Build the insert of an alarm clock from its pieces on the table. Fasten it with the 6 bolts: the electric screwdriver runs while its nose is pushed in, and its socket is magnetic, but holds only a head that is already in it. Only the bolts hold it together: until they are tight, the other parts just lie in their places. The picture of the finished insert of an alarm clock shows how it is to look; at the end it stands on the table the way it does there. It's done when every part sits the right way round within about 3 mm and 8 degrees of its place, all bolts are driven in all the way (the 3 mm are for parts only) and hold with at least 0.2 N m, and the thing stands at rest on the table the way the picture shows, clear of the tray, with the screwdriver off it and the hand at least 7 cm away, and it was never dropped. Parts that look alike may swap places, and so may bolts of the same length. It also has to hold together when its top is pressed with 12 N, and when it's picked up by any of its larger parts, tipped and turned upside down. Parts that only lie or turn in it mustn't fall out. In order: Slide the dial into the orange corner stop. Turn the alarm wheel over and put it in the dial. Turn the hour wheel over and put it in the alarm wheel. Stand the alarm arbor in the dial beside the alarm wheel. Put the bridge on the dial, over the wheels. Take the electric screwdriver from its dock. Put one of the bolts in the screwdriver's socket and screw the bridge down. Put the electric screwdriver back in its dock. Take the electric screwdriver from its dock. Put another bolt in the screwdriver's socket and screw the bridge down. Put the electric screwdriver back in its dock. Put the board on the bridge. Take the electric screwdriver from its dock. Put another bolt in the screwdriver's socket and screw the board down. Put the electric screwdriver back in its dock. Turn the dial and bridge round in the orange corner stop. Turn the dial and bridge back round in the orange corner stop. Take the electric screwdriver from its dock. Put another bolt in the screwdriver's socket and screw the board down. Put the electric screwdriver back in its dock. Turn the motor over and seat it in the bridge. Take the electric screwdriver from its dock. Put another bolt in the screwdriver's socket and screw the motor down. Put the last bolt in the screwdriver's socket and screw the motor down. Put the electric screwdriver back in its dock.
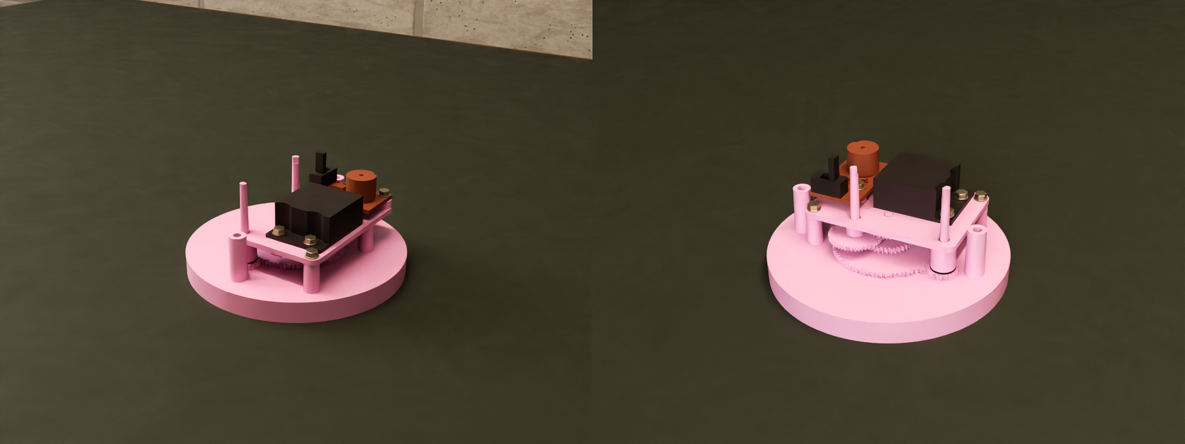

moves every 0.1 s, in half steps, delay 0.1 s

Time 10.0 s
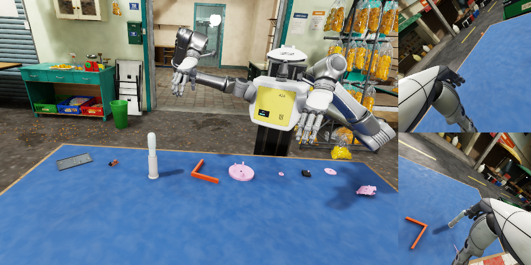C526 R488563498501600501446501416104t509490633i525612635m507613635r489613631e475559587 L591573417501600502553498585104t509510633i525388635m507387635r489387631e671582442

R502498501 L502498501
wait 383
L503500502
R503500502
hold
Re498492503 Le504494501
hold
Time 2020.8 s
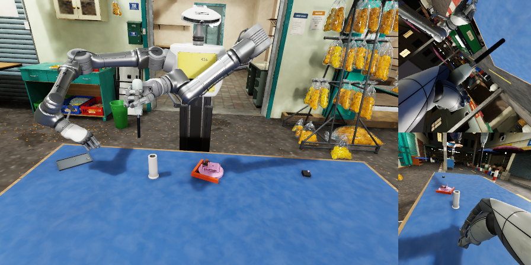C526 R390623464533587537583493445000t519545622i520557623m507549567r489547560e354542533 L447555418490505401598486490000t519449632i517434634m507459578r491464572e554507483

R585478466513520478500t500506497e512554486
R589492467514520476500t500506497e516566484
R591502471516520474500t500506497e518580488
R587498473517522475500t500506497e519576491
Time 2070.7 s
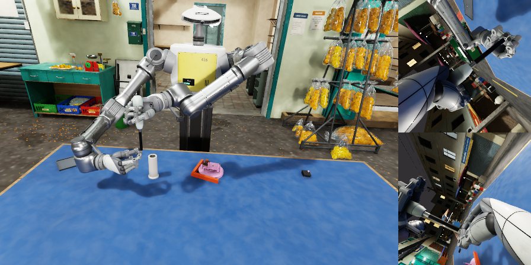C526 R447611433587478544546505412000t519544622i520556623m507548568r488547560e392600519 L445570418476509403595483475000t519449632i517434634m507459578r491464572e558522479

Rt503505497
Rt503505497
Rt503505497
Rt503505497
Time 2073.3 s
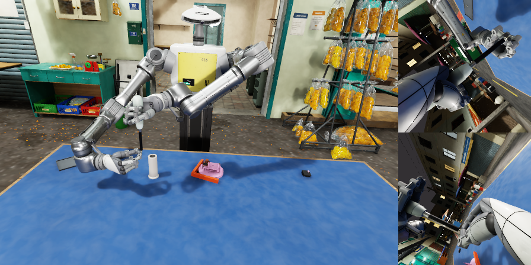C526 R447611433587478544546505412000t519545622i520556623m507548568r488547560e392600519 L445570418476509403595483475000t519449632i517434634m507459578r491464572e558522479

Rt503505497
Rt503505497
Rt503505498
Rt503506498
Rt503506498
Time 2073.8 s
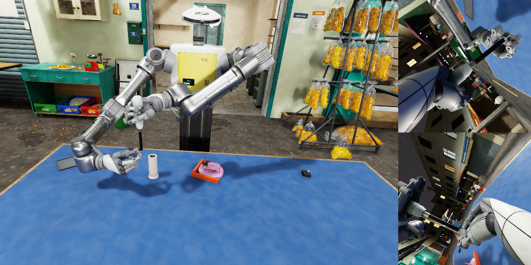C526 R447611433587478544546505412000t519544622i520556623m507548568r488547560e392600519 L445570418476509403595483475000t519449632i517434634m507459578r491464572e558522479

Rt503506497
Rt503505497
Rt503505497
Rt503505497
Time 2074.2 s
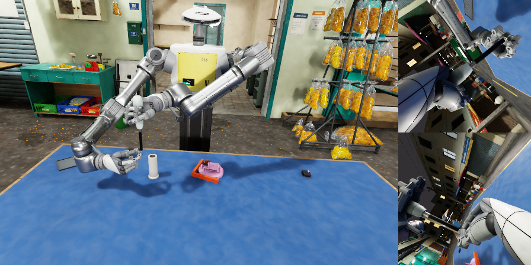C526 R447611433587478544546505412000t519544622i520556623m507548568r488547560e392600519 L445570418476509403595483475000t519449632i517434634m507459578r491464572e558522479

Rt503505497
Rt503505497
Rt503506497
Rt503506497
Rt503506497
Rt503506497
Rt503506497
Rt503506497
Rt503506497
Rt503506497
Rt503506497
Rt503506497
Rt503506497
Rt503506497
Rt503506497
Rt503506497
Rt503506497
Rt503506497
Rt503506497
Rt503506497
Rt503506497
Rt503506497
Rt503506497
Rt503506497
Rt503506497
Rt503506497
Rt503506497
Rt503507497
R502496504t503507497
Rt503507497
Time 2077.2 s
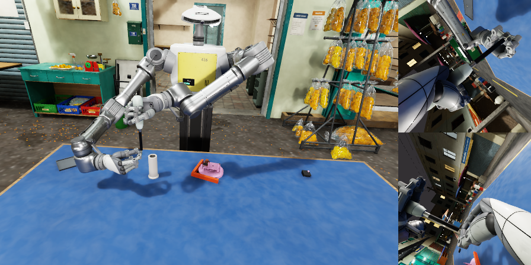C526 R447611433587478544546505412000t519544622i520556623m507548568r488547560e392600519 L445570418476509403595483475000t519449632i517434634m507459578r491464572e558522479

R504496505t503507497
R504494505t503507497
Rt503506497i501496498
R503494502t503506497
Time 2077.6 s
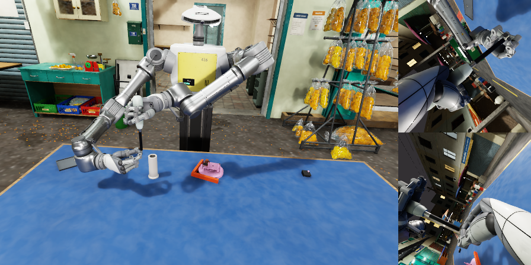C526 R448610433587478544546505411000t519545622i520556623m507548568r488547560e392600519 L445570418476509403595483475000t519449632i517434634m507459578r491464572e558522479

Rt503506496
Rt503506497
Rt503507497
R500494503t503506497
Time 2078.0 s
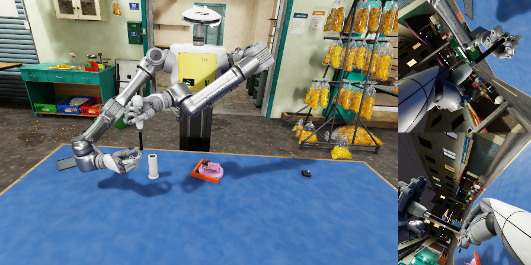C526 R448610433587478544546505412000t519545622i520556623m507548568r488547560e391600519 L445570418476510403595483475000t519449632i517434634m507459578r491464572e558521479

Rt503506497
Rt503506497
Rt503506498
Rt503506498
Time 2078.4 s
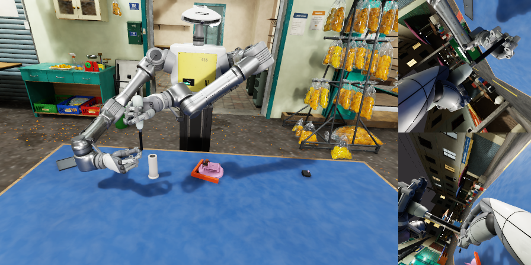C526 R448610433587477544546505412000t519545622i520556623m507548568r488547560e391600519 L445570418476510403595483475000t519449632i517434634m507459578r491464572e558522479

Rt503506498
Rt503506497
Rt503506497
Rt503506497
Rt503506498
Rt503506498
Rt503506497
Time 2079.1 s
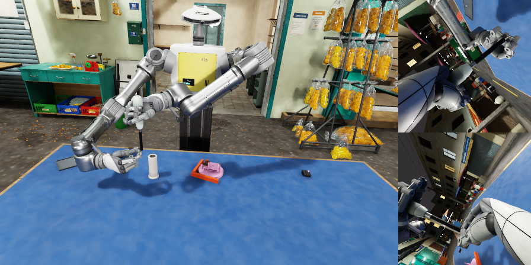C526 R448610433587477544546505412000t519545622i520556623m507548568r488547560e391600519 L445570418476509403595483475000t519449632i517434634m507459578r491464572e558522479

Rt503505497
Rt503505497
Rt503506497
Rt503506498
Rt503506498
Rt503506498
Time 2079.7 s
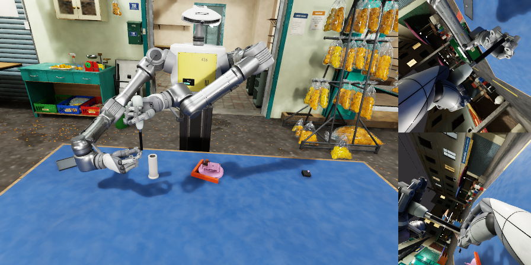C526 R448610433587477544546505412000t519545622i520556623m507548568r488547560e391600519 L445570418476509403595483475000t519449632i517434634m507459578r491464572e558522479

Rt503505497
Rt503505497
Rt503505497
Rt503506498
Rt503506498
Rt503506498
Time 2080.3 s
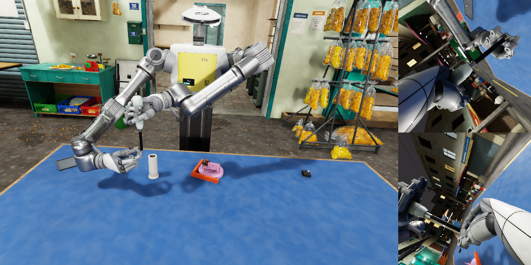C526 R448610433587478544546505412000t519545621i520556623m507548568r488547560e391600519 L445570418476509403595483475000t519449632i517434634m507459578r491464572e558522479

Rt503506498i501494497
Rt503506498
Rt503506498
Rt503506498
Rt503506498
Rt503506498
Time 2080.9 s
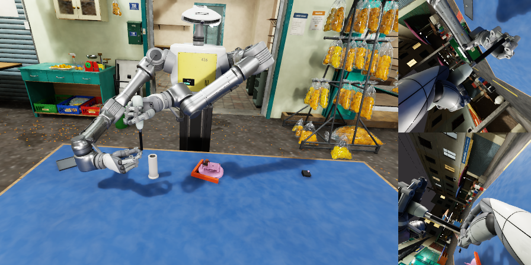C526 R448610433587478544546505412000t519545622i520556623m507548568r488547560e391600519 L445570418476509403595483475000t519449632i517434634m507459578r491464572e558522479

Rt503506497
Rt503507497i501493497
Rt503507497
Rt503507497
Rt503507497
Rt503507497
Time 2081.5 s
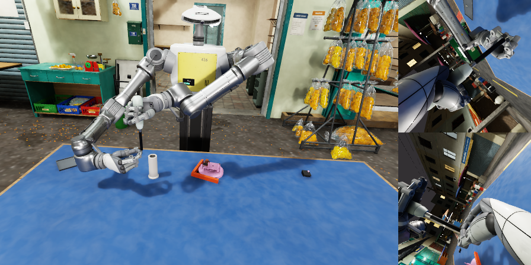C526 R448610433587478544546505412000t519545623i520556624m507548568r488547560e391600519 L445570418476509403595483475000t519449632i517434634m507459578r491464572e558522479

Rt503507497
Rt504507497
Rt504507497
Rt504507497
Rt504507497
Rt504507497
Rt504507497
Rt504507497
Rt504507497
Rt504507497
Rt504507497
Rt504507497
Rt504507497
Rt504507497
Rt504507497
Rt504507497
Rt504507497
Rt504507497
Rt503505498i501496498
Rt501501499i500499499
Rt500499500i500501500
hold
Rt500499500i500501500
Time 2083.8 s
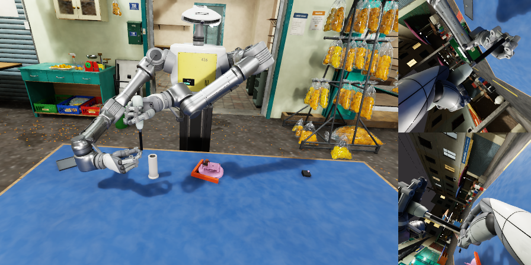C526 R448610433587478544546505412000t519544623i520556623m507548568r488547560e391600519 L445570418476509403595483475000t519449632i517434634m507459578r491464572e558522479

Rt500498500i500502500
Rt499496500i499504500
Rt499495500i499505500m500499504r500498504
Rm500499506r501497507
Rm500500508r501497507
Rt500499500i500502501m500500507r500499506
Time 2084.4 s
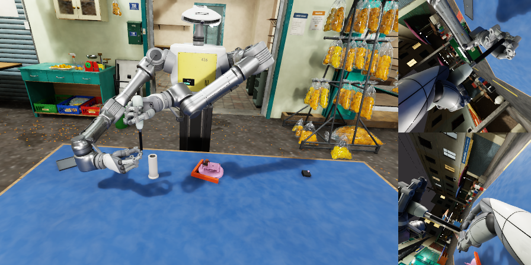C526 R448610433587478544546505412000t518539623i519562623m507547571r489545564e391600519 L445570418476509403595483475000t519449632i517434634m507459578r491464572e558522479

Rt499498500i499503501m500500506r500499504
Ri499503500r500500503
hold
Rm499500501r500500501
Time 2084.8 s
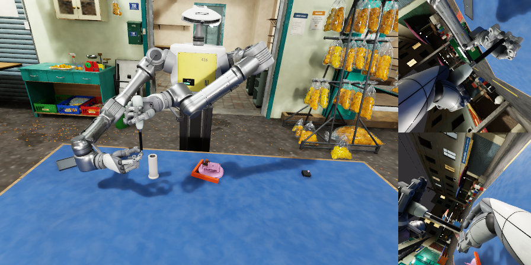C526 R448610433587478544546505412003t517537623i518565624m507547579r489543570e391600519 L445570418476509403595483475000t519449632i517434634m507459578r491464572e558522479

R502498504
hold
hold
hold
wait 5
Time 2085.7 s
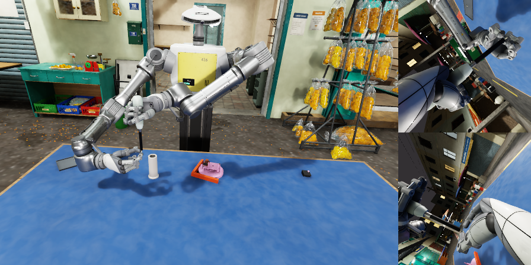C526 R448610433587478544546505412003t517537623i518565624m506547580r489543571e391600519 L445570418476509403595483475000t519449632i517434634m507459578r491464572e558522479

hold
hold
hold
hold
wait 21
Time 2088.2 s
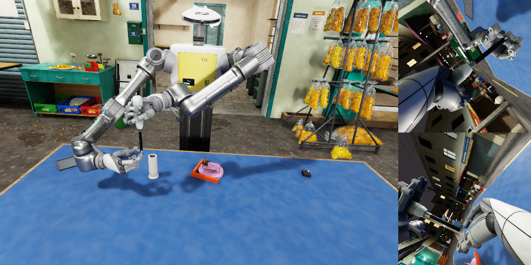C526 R448610433587478544546505412003t517537623i518565624m506547580r489543571e391600519 L445570418476509403595483475000t519449632i517434634m507459578r491464572e558522479

hold
hold
hold
hold
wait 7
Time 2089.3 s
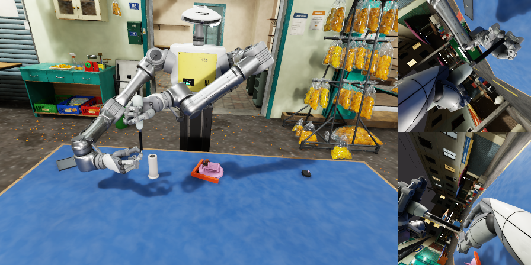C526 R448610433587478544546505412003t517537623i518565624m506547580r489543571e391600519 L445570418476509403595483475000t519449632i517434634m507459578r491464572e558522479

hold
hold
hold
hold
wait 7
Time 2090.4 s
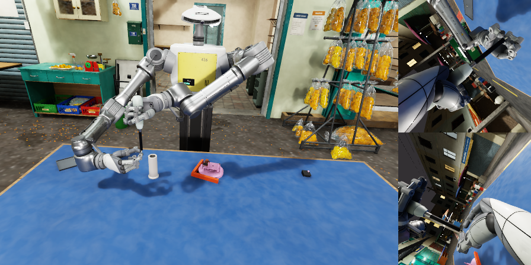C526 R448610433587478544546505412003t517537623i518565624m506547580r489543571e391600519 L445570418476509403595483475000t519449632i517434634m507459578r491464572e558522479

hold
hold
hold
hold
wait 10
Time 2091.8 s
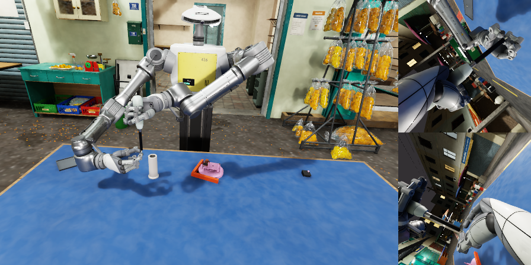C526 R448610433587478544546505412003t517537623i518565624m506547580r489543571e391600519 L445570418476509403595483475000t519449632i517434634m507459578r491464572e558522479

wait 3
Rt500498500i500502500
Rt499494500i499505500
Ri499505500
hold
hold
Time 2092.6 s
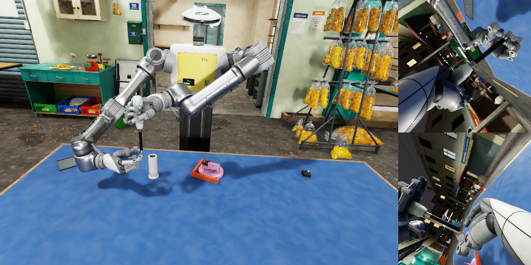C526 R448610433587478544546505412011t517532623i518570624m506547580r489543571e391600519 L445570418476509403595483475000t519449632i517434634m507459578r491464572e558522479

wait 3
R500496503
R496498499
R488500496
R481504492499500502500
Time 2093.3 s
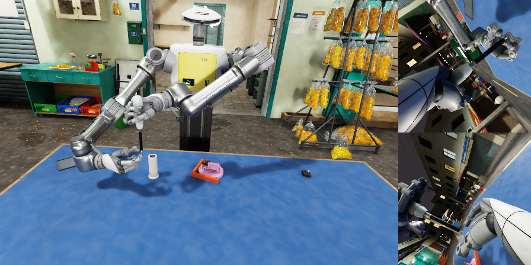C526 R447610433587478544546505412012t516531623i518571624m506547580r489543571e391600519 L445570418476509403595483475000t519449632i517434634m507459578r491464572e558522479

R483506493498498503500t500498500i500502500 L505498506
R500510503493496510500t499495500i499505500 L517502514501498498500
R521512515490494518500t499492500i499508500e495490494 L533508526
R544512528486492524500t498490500i498510500 L552516541500498500500
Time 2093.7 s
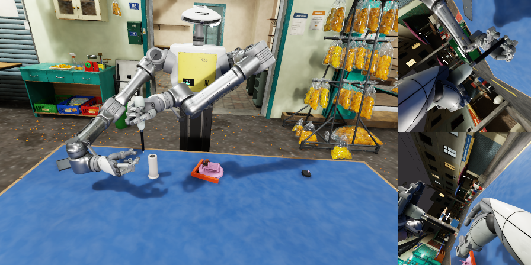C526 R445613432587483546548505412017t516528623i517574624m506547580r489543571e393597516 L447571419477510403595482476000t519449632i517434634m507459578r491464572e559521479

R560512537482492529500t498489503i499511503 L569522551500496500500e545496505
R567512540480490532500t498489506i500511507 L579528558500494500500
R566514541480490532500t498490507i500509507 L582530560500494500500e556502507
R566516541480490532500t498492505i500505505 L584530558500494500500
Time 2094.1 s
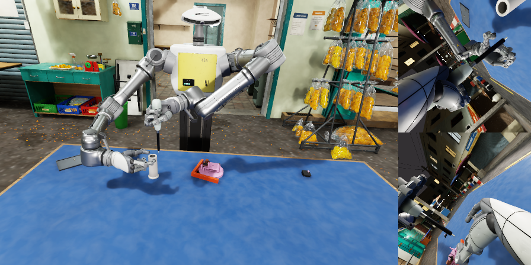C526 R457617440584509553553504415037t513514627i516588629m506547580r489543571e388598520 L462576430480509403596482478000t519449632i517434634m507459578r491464572e569519481

R568516543481490531500t499497502 L582528557498494499500
R566516541481490531500 L582530560500494497500e555512512
R565516540480490532500t500501500 L581534562501494498500
R565516540480490532500e492478487 L581534562500494500500e554522513
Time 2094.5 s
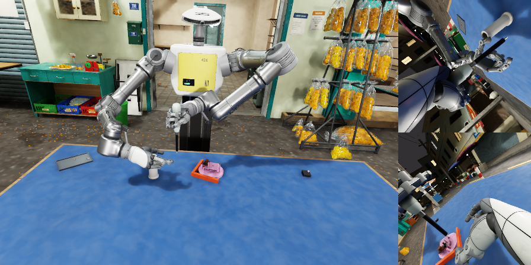C526 R471623448575535556559505419043t512510631i516592632m506547580r489543571e385597522 L479583443483509402597481482000t519449632i517434634m507459578r491464572e582521483

R568516543481490531500 L581534562498494499500
R568516543481490531500 L578530559498494499500
R565518543480490532500 L578530557500494500500e569546527
R565520543480490532500 L576532556500494500500
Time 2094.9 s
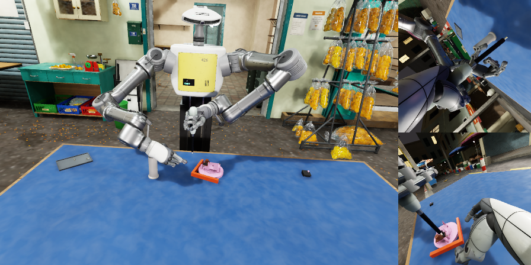C526 R484628457559559555563508423043t512511631i516592632m506547580r489543571e384593519 L496590455487508401597481486000t519449632i517434634m507459578r491464572e595527487

R568522545481490531500 L571532552500494500500e574558537
R569522544481492531500 L555532541e564560537
R566522539482492529500 L539530528
R551526531484492523500 L519524515498498499500
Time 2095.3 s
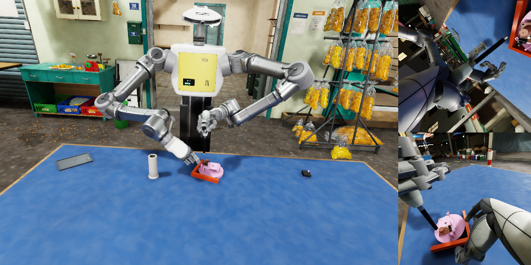C526 R498633466539578549566513426043t512511631i516592632m506547580r489543571e389591514 L510598465490508401598481489000t519449632i517434634m507459578r491464572e610539494

R537528521487494518500 L503518507
R520530514493496510500
R508526506 L498502503503500500500
R502514504 L498500503
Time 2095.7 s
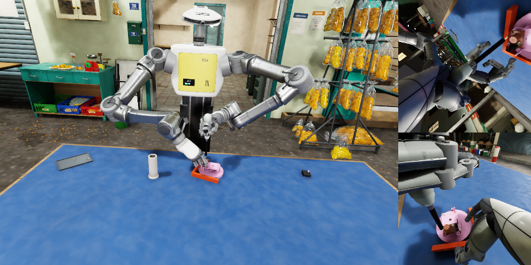C526 R505640469528585545568515428043t512511631i516592632m506547580r489543571e396594510 L511601466491507401598481490000t519449632i517434634m507459578r491464572e611543496

R500504503
R499500502
hold
hold
hold
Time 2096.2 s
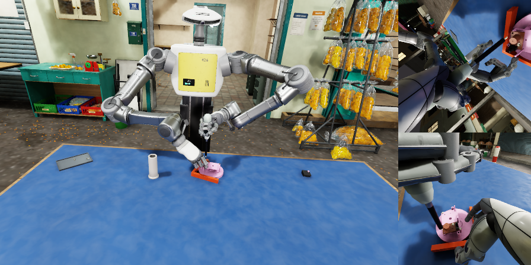C526 R505641469528585544568515428043t512511631i516592632m506547580r489543571e397595511 L511601466491507401598481490000t519449632i517434634m507459578r491464572e611543496

hold
hold
hold
hold
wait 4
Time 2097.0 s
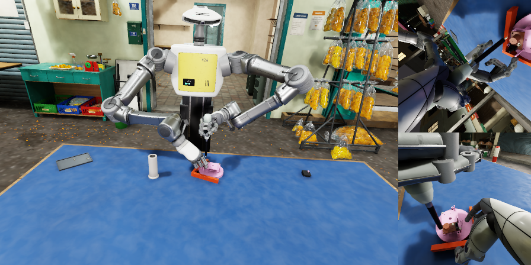C526 R505641469528585544568515428043t512511631i516592632m506547580r489543571e397595511 L511601466491507401598480490000t519449632i517434634m507459578r491464572e611543496

hold
hold
hold
hold
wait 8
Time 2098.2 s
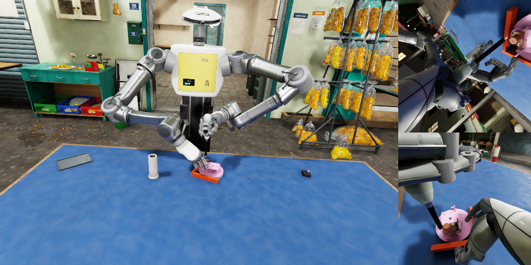C526 R505641469528585544568515428043t512511631i516592632m506547580r489543571e397595511 L511601466491507401598480490000t519449632i517434634m507459578r491464572e611543496

hold
hold
hold
hold
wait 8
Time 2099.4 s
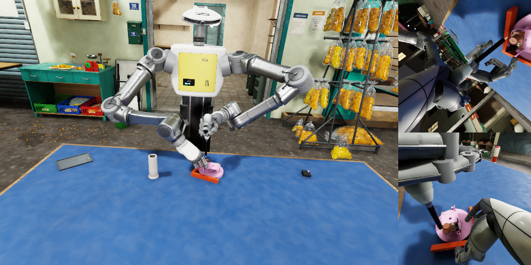C526 R505641469528585544568515428043t512511631i516592632m506547580r489543571e397595511 L511601466491507401598480490000t519449632i517434634m507459578r491464572e611543496

hold
hold
hold
hold
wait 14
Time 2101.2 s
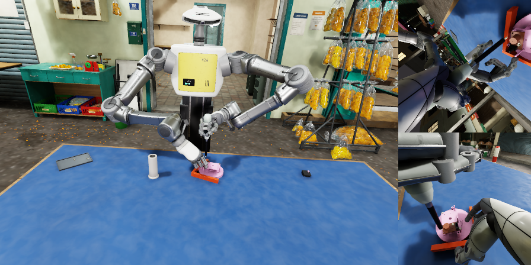C526 R505641469528585544568515428043t512511631i516592632m506547580r489543571e397595511 L511601466491507401598481490000t519449632i517434634m507459578r491464572e611543496

hold
hold
hold
hold
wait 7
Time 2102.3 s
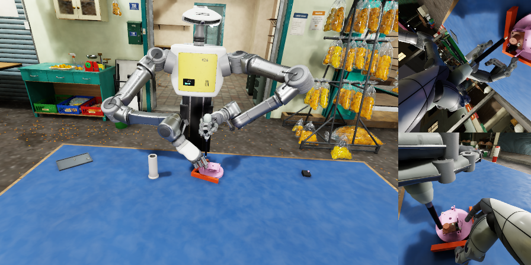C526 R505641469528585544568515428043t512511631i516592632m506547580r489543571e397595511 L511601466491507401598481490000t519449632i517434634m507459578r491464572e611543496

hold
hold
hold
hold
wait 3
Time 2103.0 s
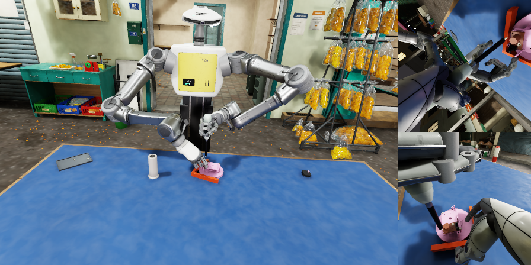C526 R505641469528585544568515428043t512511631i516592632m506547580r489543571e397595511 L511601466491507401598481490000t519449632i517434634m507459578r491464572e611543496

hold
hold
hold
hold
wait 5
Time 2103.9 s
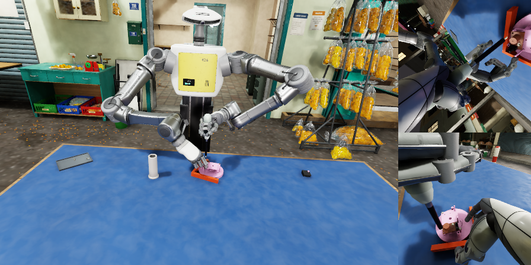C526 R505641469528585544568515428043t512511631i516592632m506547580r489543571e397595511 L511601466491507401598481490000t519449632i517434634m507459578r491464572e611543496

hold
hold
hold
hold
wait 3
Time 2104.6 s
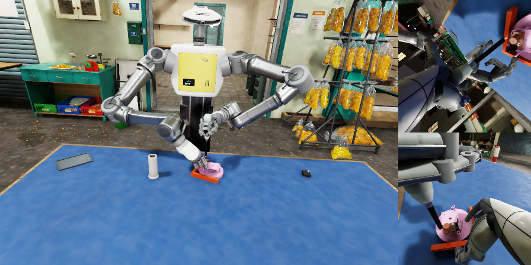C526 R505641469528585544568515428043t512511631i516592632m506547580r489543571e397595511 L511601466491507401598481490000t519449632i517434634m507459578r491464572e611543496

hold
hold
hold
hold
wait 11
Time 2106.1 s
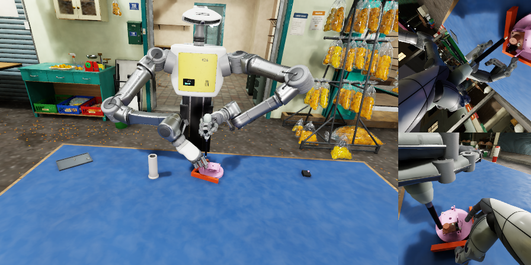C526 R505641469528585544568515428043t512511631i516592632m506547580r489543571e397595511 L511601466491507401598480490000t519449632i517434634m507459578r491464572e611543496

hold
hold
hold
hold
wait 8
